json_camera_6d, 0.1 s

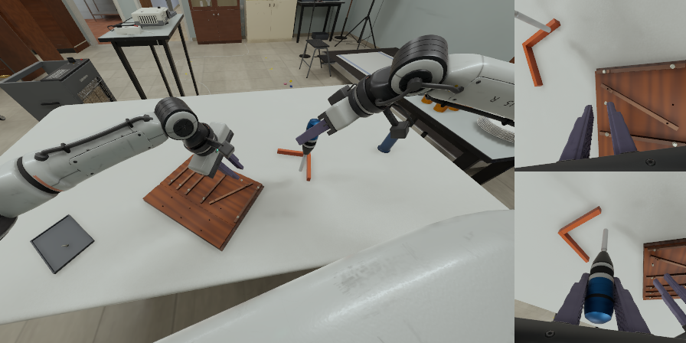R 140 -100 487, -37 21 91, -76 50 -42, 37. L -64 -1 541, 32 37 87, -36 90 -25, 24. Base. Head -20 50. Camera 495, 0 -64 -77
{"right": {"position": [0.140, -0.100, 0.487], "rotation": [0.537, 0.843, 0.025, -0.758, 0.496, -0.423], "gripper": 0.037}, "left": {"position": [-0.064, -0.001, 0.541], "rotation": [0.874, 0.235, -0.426, -0.363, 0.898, -0.249], "gripper": 0.024}, "base": [0.000, 0.000, 0.000], "head": [-0.348, 0.874]}

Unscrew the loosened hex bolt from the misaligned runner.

{"right": {"position": [0.148, -0.103, 0.488], "rotation": [0.530, 0.848, 0.001, -0.775, 0.485, -0.404], "gripper": 0.027}, "left": {"position": [-0.062, -0.002, 0.542], "rotation": [0.831, 0.359, -0.424, -0.494, 0.827, -0.267], "gripper": 0.019}, "base": [0.000, 0.000, 0.000], "head": [-0.348, 0.874]}
